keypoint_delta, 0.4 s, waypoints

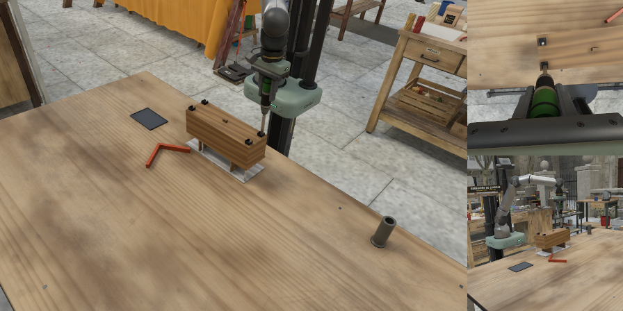R 135 540 943, 1 100 -1, -73 1 68, 33. Base. Camera 1620, 4 65 76, 100 -6 0

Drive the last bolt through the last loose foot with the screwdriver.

R500505500492499507507499493 B500500500
